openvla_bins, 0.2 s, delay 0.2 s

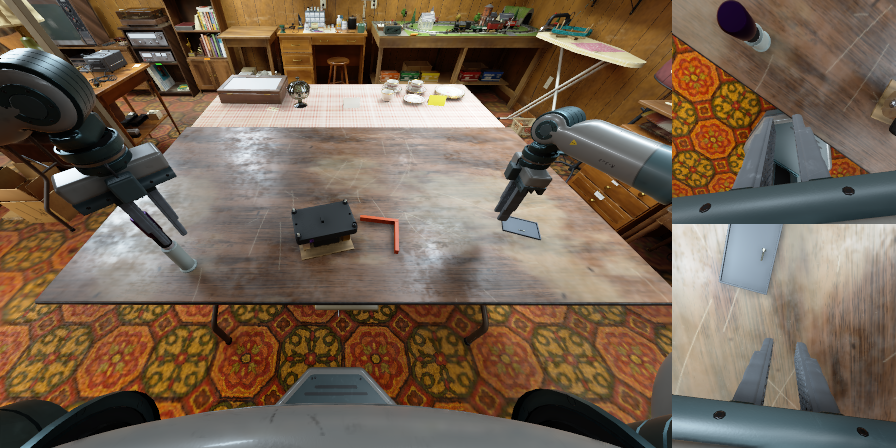R 503 -35 680, 5 71 71, -26 69 -67, 28. L -331 18 451, 0 64 77, 71 -54 45, 22. Base. Head 0 50. Camera 1366, 0 -64 -77

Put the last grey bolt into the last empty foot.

161 133 135 129 138 131 65 128 128 128 128 128 128 44 128 128 128 128 128
